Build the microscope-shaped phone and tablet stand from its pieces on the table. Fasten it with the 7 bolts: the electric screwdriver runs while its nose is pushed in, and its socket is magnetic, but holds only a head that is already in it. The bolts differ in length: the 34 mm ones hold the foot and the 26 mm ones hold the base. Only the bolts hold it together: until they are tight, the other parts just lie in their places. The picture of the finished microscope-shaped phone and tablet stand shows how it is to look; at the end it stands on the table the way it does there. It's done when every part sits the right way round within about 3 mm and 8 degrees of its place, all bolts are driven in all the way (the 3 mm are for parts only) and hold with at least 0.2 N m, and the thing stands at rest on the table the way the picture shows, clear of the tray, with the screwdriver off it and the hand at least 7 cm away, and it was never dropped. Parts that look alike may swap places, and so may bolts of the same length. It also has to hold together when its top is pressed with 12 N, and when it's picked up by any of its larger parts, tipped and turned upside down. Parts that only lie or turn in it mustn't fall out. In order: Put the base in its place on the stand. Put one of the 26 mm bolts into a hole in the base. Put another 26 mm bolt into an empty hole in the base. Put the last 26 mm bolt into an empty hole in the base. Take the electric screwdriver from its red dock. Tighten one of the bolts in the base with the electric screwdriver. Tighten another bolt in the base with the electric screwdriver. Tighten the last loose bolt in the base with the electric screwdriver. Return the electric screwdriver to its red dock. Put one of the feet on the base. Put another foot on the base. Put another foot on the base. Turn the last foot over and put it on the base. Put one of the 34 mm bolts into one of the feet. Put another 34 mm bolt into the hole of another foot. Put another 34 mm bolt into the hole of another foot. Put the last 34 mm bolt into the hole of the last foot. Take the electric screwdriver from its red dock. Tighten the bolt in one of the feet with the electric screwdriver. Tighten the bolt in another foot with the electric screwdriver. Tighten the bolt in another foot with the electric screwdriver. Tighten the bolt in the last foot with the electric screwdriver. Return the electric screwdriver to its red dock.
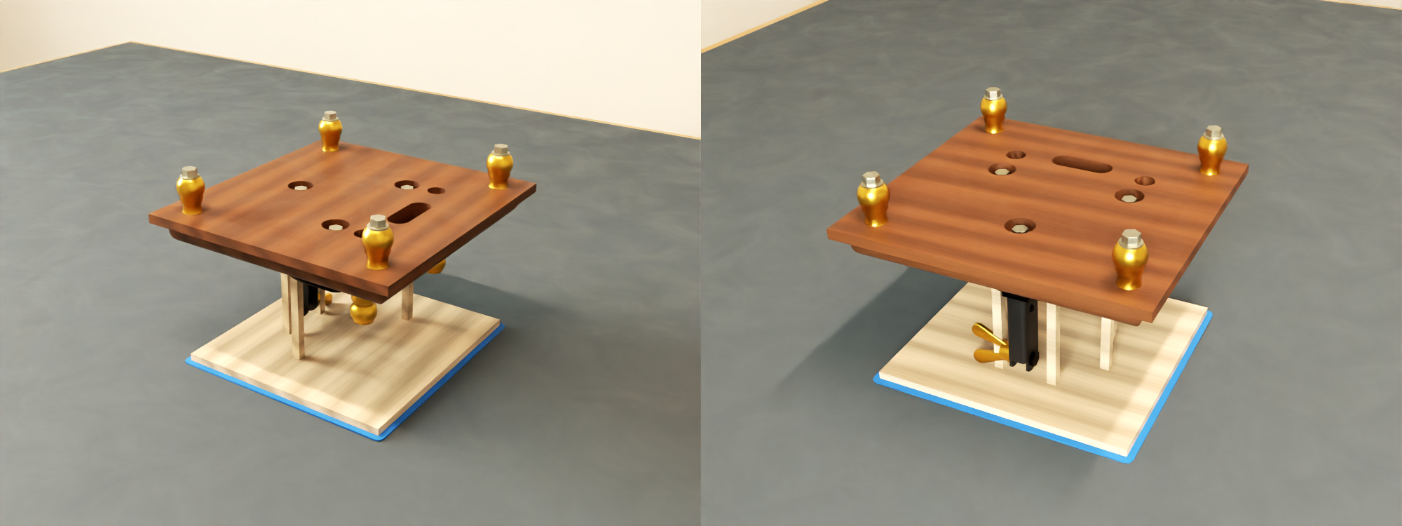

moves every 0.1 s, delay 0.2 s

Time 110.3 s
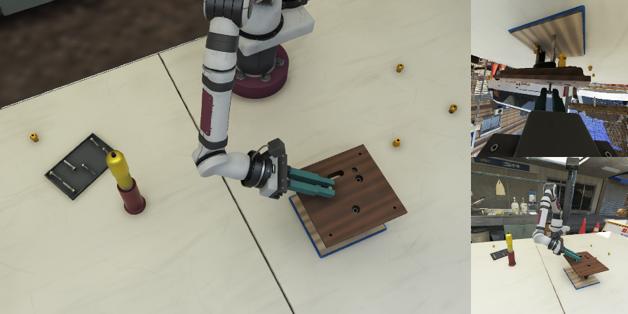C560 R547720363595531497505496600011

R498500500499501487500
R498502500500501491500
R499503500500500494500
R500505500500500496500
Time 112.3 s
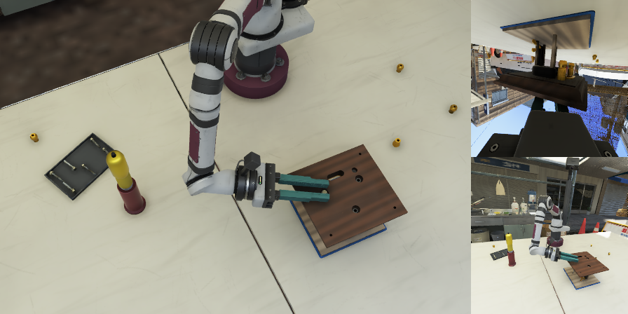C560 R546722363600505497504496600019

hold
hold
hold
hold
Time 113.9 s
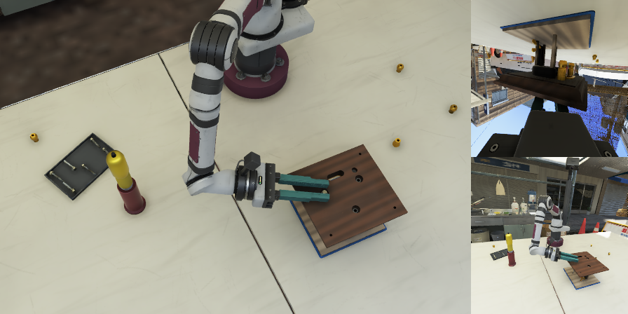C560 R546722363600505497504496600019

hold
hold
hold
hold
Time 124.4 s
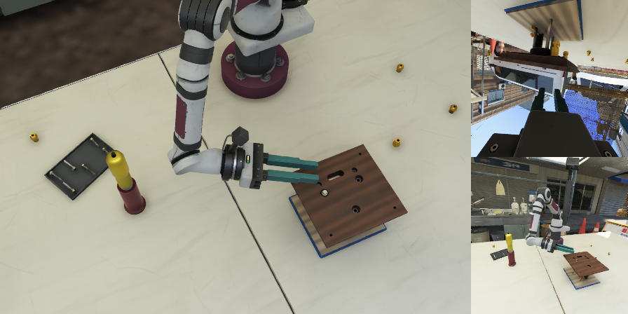C560 R538711370599510497502506600019

R450485517471487516500
R446490516471486516500
R445496514472485516500
R445500513473484517500
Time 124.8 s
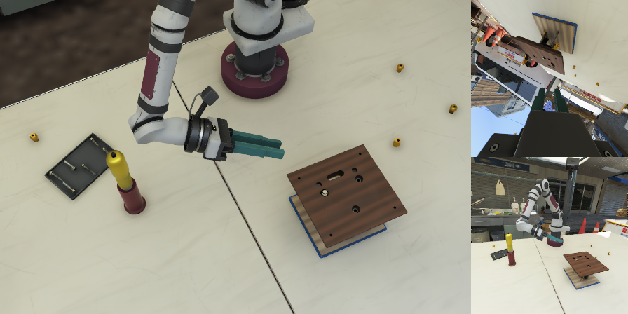C560 R519703377595530503484541590019

R444504514474483517500
R443507515476482517500
R443510515477481518500
R443513514478480518500
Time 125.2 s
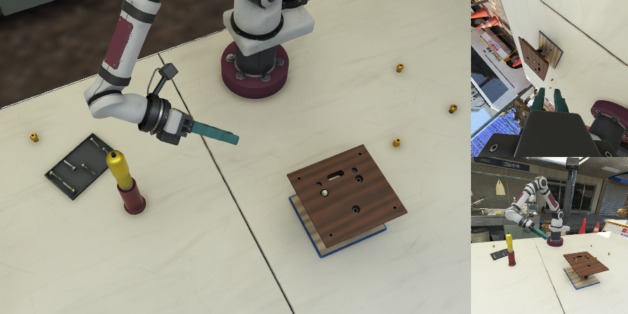C560 R497702382585553506456563563019

R445515516479478518500
R446516519480477518500
R447517521482477518500
R447518522484476519500
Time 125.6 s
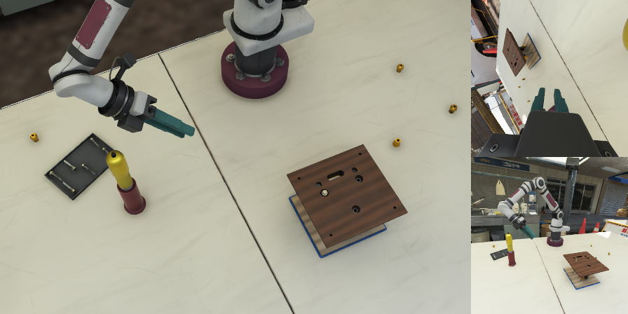C560 R475707389567573508428564527019

R448521523486475519500
R448523523487474519500
R448526522489474518500
R448527521491474519500
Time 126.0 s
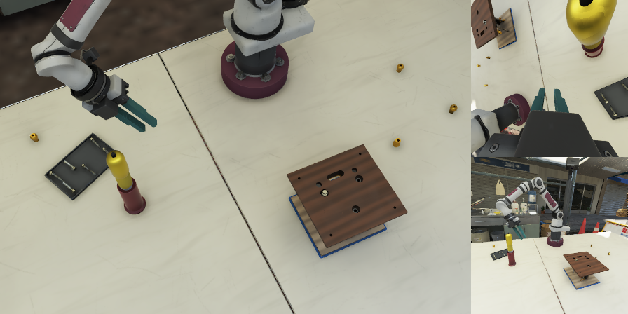C560 R454715398545589508412545486019

R449529521493473519500
R451530520495473518500
R455532514497476516500
R459532508498481513500
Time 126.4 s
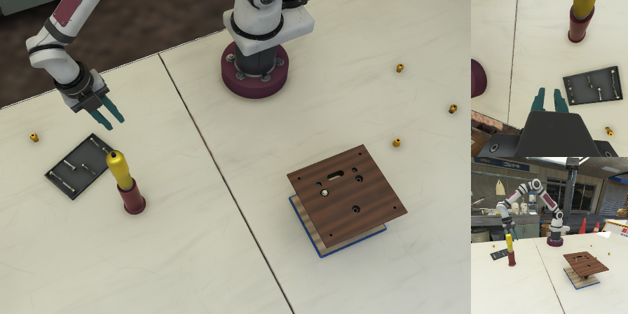C560 R434726407519598508416521450019

R467530501499488509500
R475526497500493506500
R485522496
R493518498
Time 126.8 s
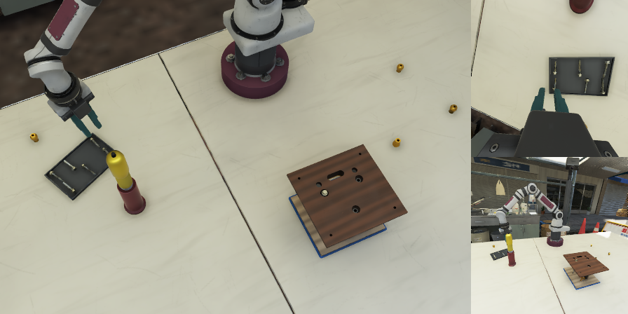C560 R419739410504600508428508431019

R497512499
hold
hold
hold
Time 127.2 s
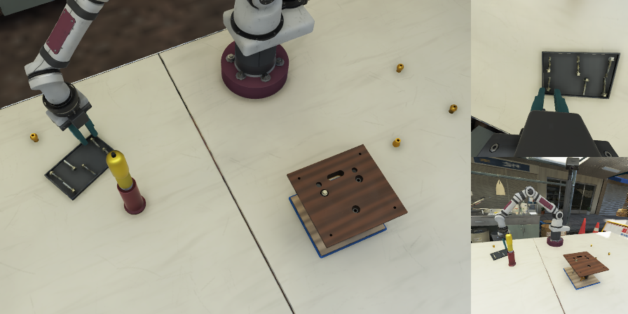C560 R416745410502600509429507430019

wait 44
R500501501
R501503501
R502505502
R502505501
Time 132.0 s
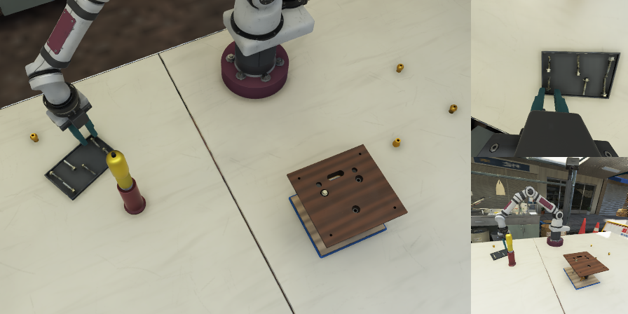C560 R416746410501600509429507430019

R500505501
R500504500
R500503500
R501502500
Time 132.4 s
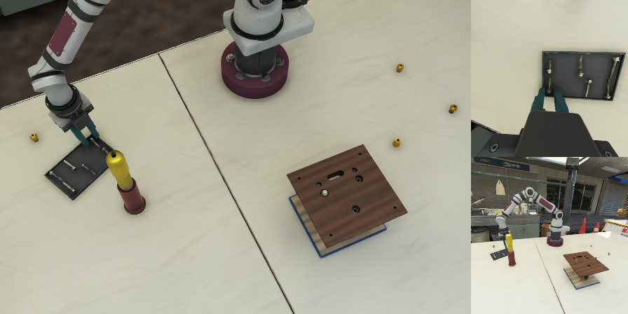C560 R417748410501600509429507430019

hold
R500501500
R500501500500499500481
hold
hold
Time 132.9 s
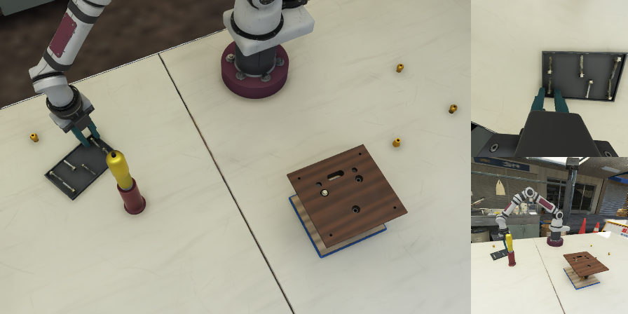C560 R417748410501600509429507430019

hold
hold
R500498500
R499493499
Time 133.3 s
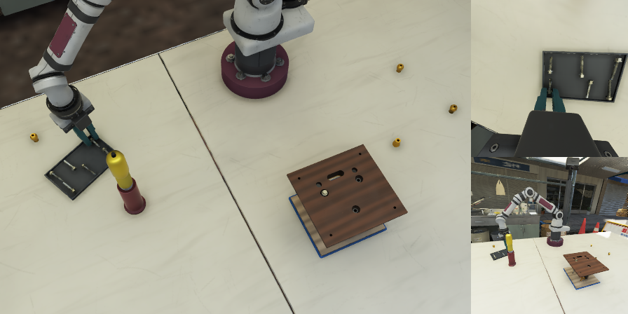C560 R417748410501600509429507430011

R499486499
R500480499
R500484500
R500492500
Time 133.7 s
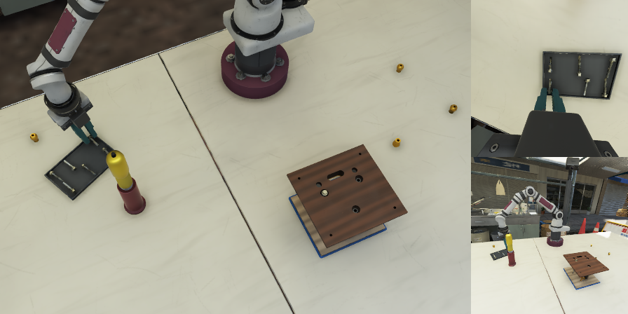C560 R417744410501600509429507429011

hold
hold
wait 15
R506498502500501500500
R514494504
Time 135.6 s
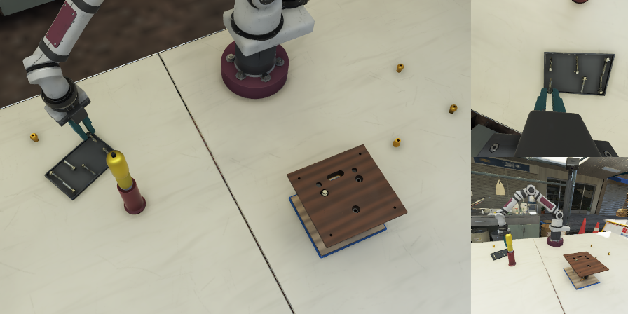C560 R417741410501600509429507430011

R526488502500504499500
R536484498500508497500
R544481492500514495500
R549480486501520493500
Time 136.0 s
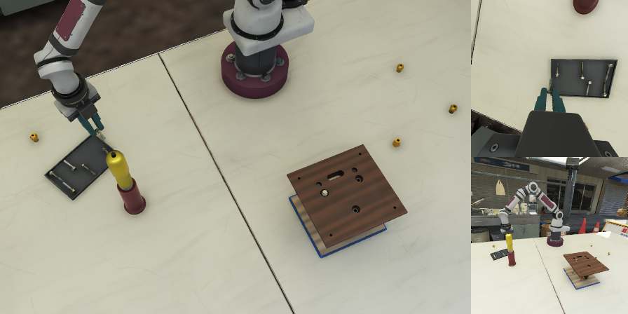C560 R424738411501600508427507432011

R551480481501523491500
R551480477502524490500
R550480475503524490500
R550481475504524489500
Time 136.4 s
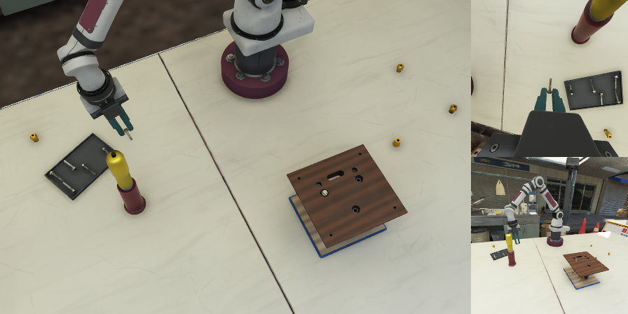C560 R443730404511599508412514455011

R551483474505524489500
R552484473507523489500
R554483472508523489500
R555483473509522489500
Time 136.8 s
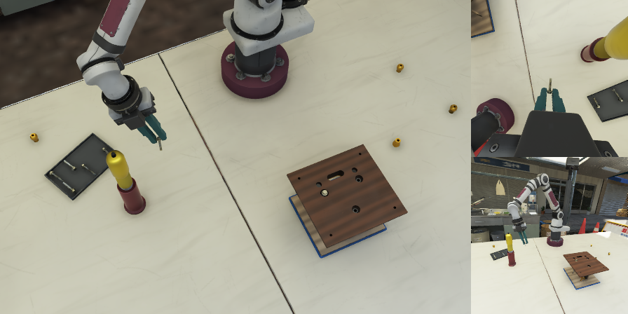C560 R464722394526596508405527488011

R555484474510522489500
R554485476512521488500
R554487479513521488500
R555488482514520489500
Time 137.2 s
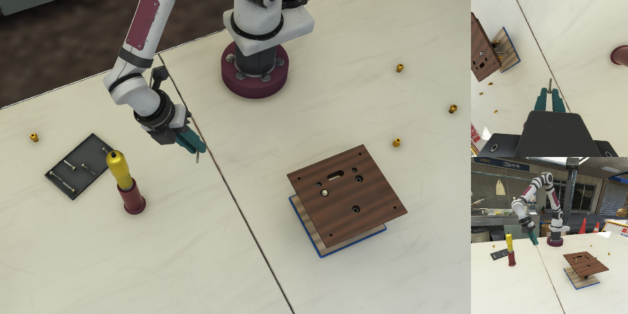C560 R485716383541590511410539521011

R557489485516519490500
R558490486517518490500
R558493487518517491500
R558496488519517491500
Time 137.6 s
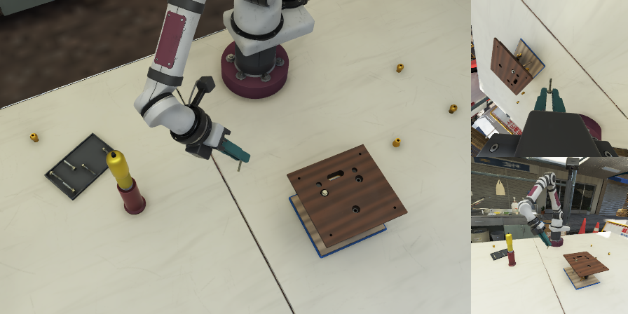C560 R507711376556581516426541553011

R557498488521516491500
R557498486522515492500
R556498485523514493500
R556499485523513494500
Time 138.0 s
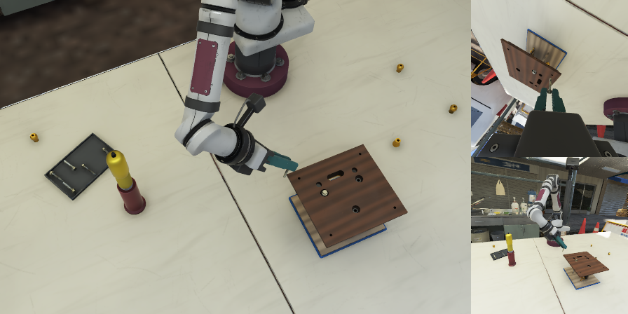C560 R530710371568569524444529577011

R553503483522511495500
R548507480519509497500
R539509478513506498500
R529509478507504498500
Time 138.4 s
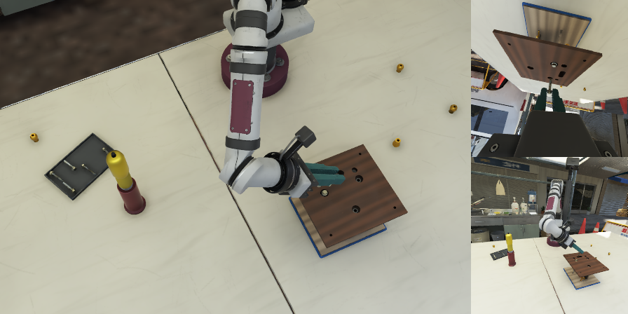C560 R552711365576555533458504591011

R518510481
R509510487
R503510493
R501509497500501500500
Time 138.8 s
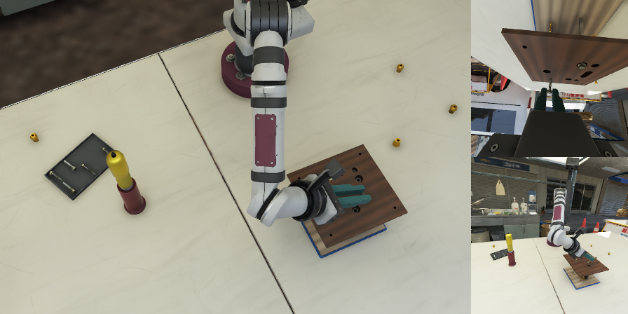C560 R562715357579551535461496592011

R500507499
hold
hold
hold
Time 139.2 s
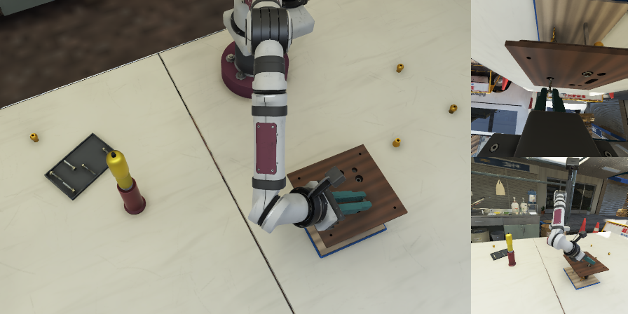C560 R563719356579551534462496593011

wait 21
R500501499500500501500
R500502499500501502500
R500503499
hold
R500502499
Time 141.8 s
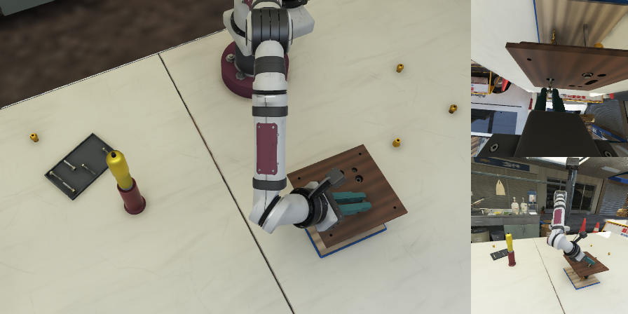C560 R563719356578552534463496593011

R501502499
R501502500
R500502500
R499501500501500497500
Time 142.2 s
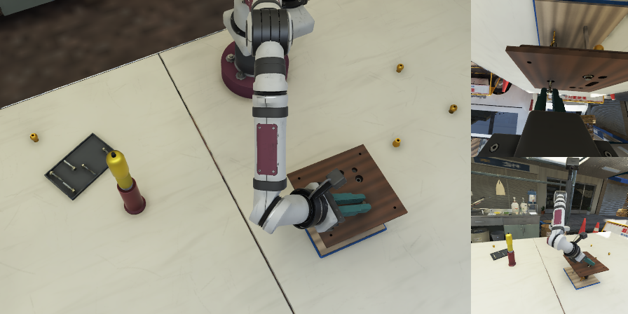C560 R563720356578552534463495593011

R499500499502500494500
R498499499503500491500
R497498498504500488500
R496499498506500486500
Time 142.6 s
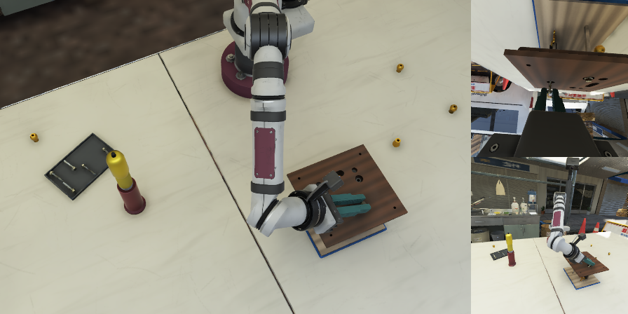C560 R563720356580548535463495593011

R496499499506500485500
R497500499506500485500
R498501499506500486500
R498501499505500488500
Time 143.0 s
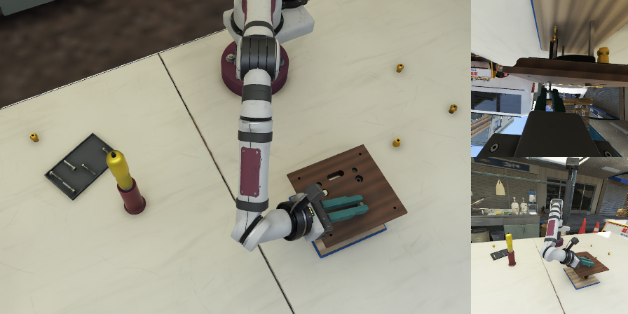C560 R562719355588530538462496592011

R498501499504500490500
R499503500503500493500
R499505500502500495500
R500505500
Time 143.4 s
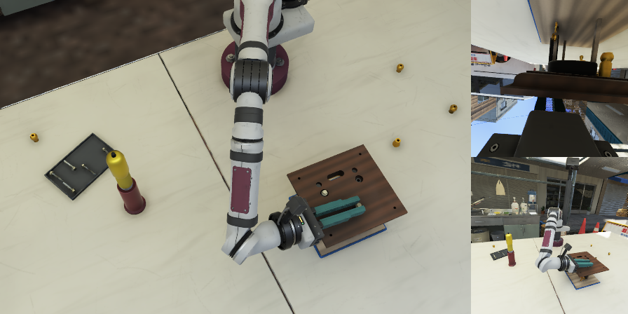C560 R561720355591511540461495592011

R500505500500500499515
R500504500500500500508
hold
hold
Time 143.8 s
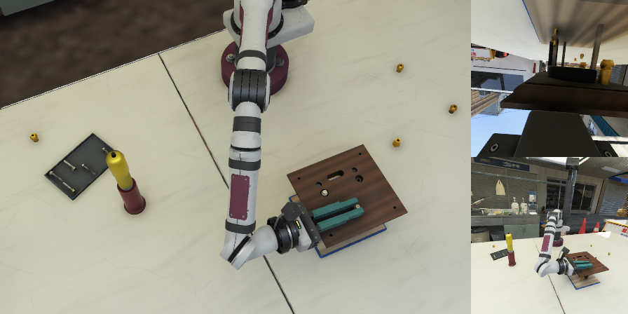C560 R561722355592506540460496592011

hold
hold
hold
hold
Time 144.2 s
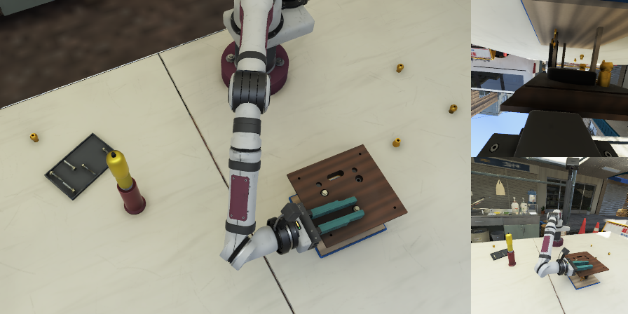C560 R561722355592506540460496592019

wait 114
R499499499
R497493498
R493486499
R488481506498500500500
R483478514496500501500
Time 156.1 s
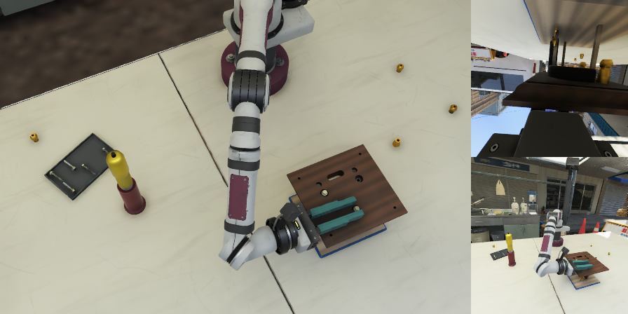C560 R560720355592506540460496592019

R472476520490500502500
R462476522484499503500
R455478520477497505500
R453481517473495507500
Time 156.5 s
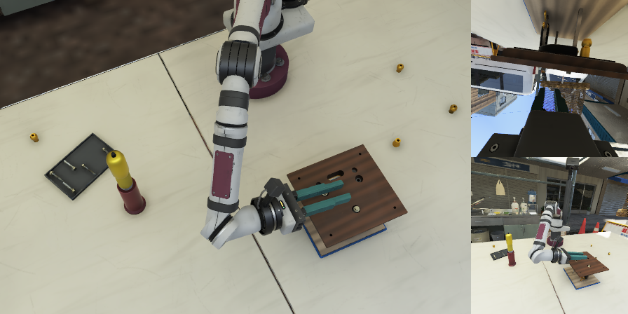C560 R551711360592512537462504592019

R449485516472494508500
R446487515473492508500
R444489515473490508500
R444491515473489509500
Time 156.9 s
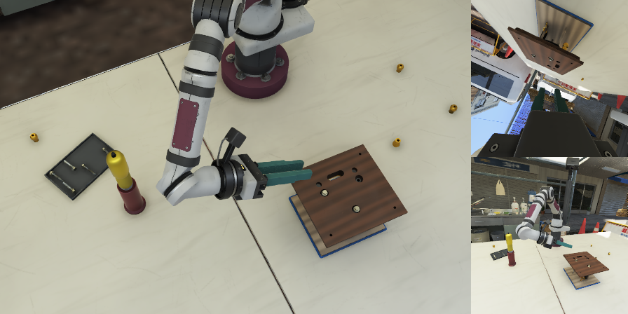C560 R531704367588534533456533584019

R444494516475488510500
R443497516476487511500
R444499517477486511500
R444501519478485511500
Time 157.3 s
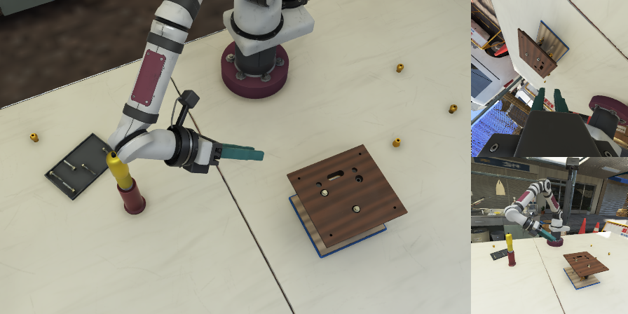C560 R508700373578556527441554560019

R445503521479483511500
R447505522481482512500
R449506522482481513500
R449508523483480513500
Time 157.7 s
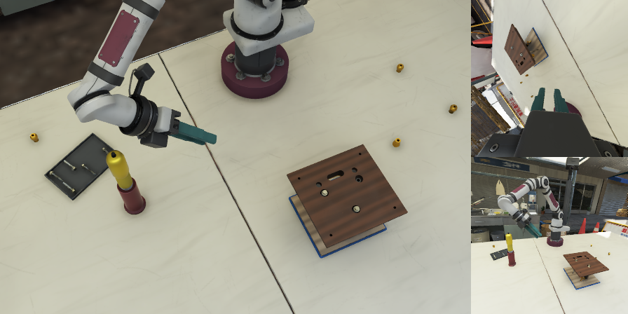C560 R486700381564574521423558528019

R448512525484479513500
R447515527486479514500
R449520527487478514500
R450525525489477514500
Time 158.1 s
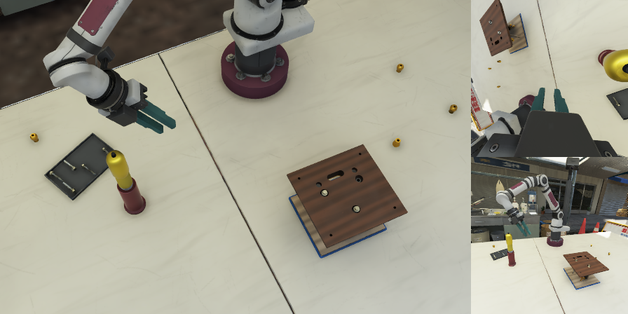C560 R465704391545588516412546492019

R453530523490477513500
R456533520492476514500
R459538516493476514500
R461541512494476514500
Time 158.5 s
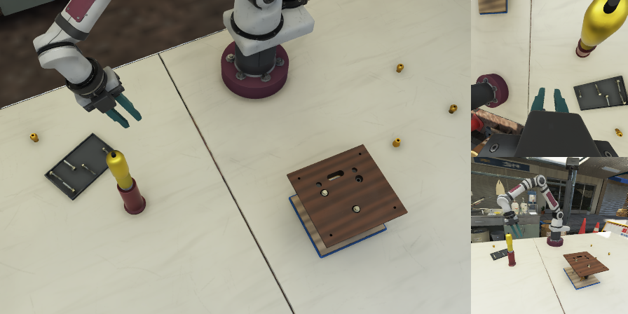C560 R446714401525596512413528459019

R465542505496480512500
R469541500497484509500
R475537497498490506500
R480531496499494504500
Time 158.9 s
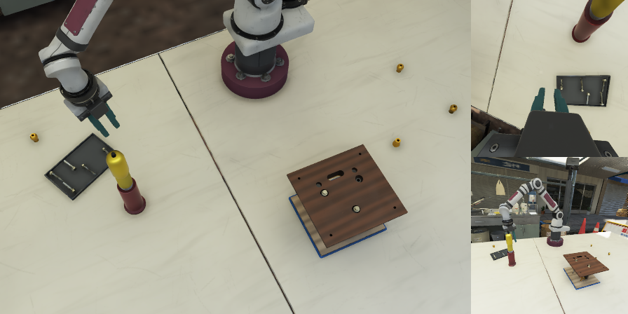C560 R432731405506599510427511433019

R488525497
R495519498
R499511499
R500505499
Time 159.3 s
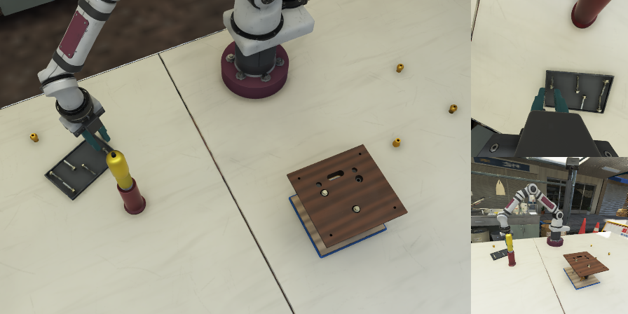C560 R425743404502600509432508427019

hold
hold
hold
hold
hold
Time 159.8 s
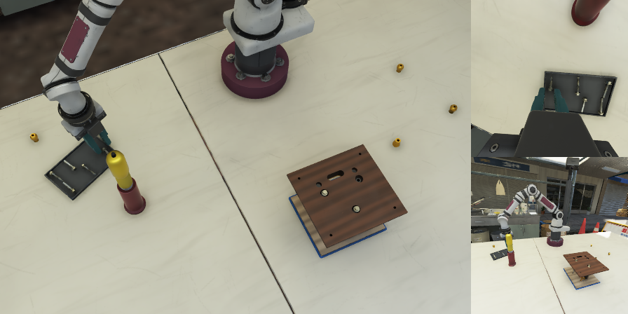C560 R425745404501600509432507427019

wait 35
R499502500
R499504499500500501500
R499505499
R500505499
hold
R500503500
